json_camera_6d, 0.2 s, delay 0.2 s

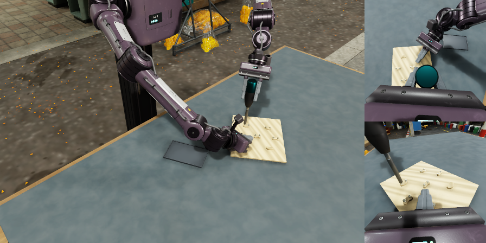R 257 65 1099, 71 3 70, 60 50 -63, 0. L 251 -92 1071, -19 98 11, -94 -22 27, 35. Base. Camera 772, -1 -77 -64
{"right": {"position": [0.257, 0.065, 1.099], "rotation": [0.368, -0.865, -0.341, 0.595, 0.501, -0.628], "gripper": 0.000}, "left": {"position": [0.251, -0.092, 1.071], "rotation": [-0.287, 0.050, -0.957, -0.938, -0.216, 0.270], "gripper": 0.035}, "base": [0.000, 0.000, 0.000]}

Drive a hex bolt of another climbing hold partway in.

{"right": {"position": [0.255, 0.070, 1.104], "rotation": [0.383, -0.861, -0.335, 0.595, 0.507, -0.624], "gripper": 0.000}, "left": {"position": [0.250, -0.091, 1.073], "rotation": [-0.286, 0.050, -0.957, -0.938, -0.217, 0.270], "gripper": 0.000}, "base": [0.000, 0.000, 0.000]}
